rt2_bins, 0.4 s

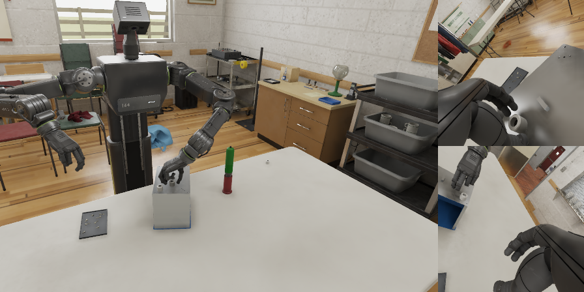R 453 -331 317, 0 0 -100, 82 57 0, 36, tips 12 15 104, 20 64 106, 5 64 105, -8 34 55, -18 33 50. L 493 -14 183, -1 -3 -100, 46 89 -4, 33, tips 12 -16 104, 20 -62 105, 5 -62 105, -8 -34 55, -18 -33 50. Base. Camera 1346 -381 791, -75 50 -44, 53 84 5

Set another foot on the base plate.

0 128 128 128 128 128 128 140 128 128 128 128 128 128 128 128 128 128 128 128 128 128 128 128 128 127 133 127 128 151 128 128 128 128 128 128 128 128 128 128 128 128 128 128 128 128 128 128
